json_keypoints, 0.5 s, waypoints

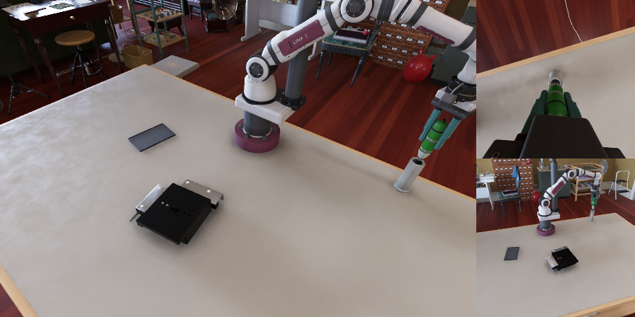R -76 502 193, 0 1 -100, 36 93 1, 31. Camera 693 424 652, -59 -43 -68, -60 80 1
{"arm": {"points": [-75.6, 501.2, 312.8, -85.1, 478.6, 192.6, -66.6, 526.0, 193.0]}}

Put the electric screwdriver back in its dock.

{"arm": {"points": [-76.7, 500.7, 283.1, -80.5, 492.7, 163.0, -73.3, 511.3, 163.2]}}
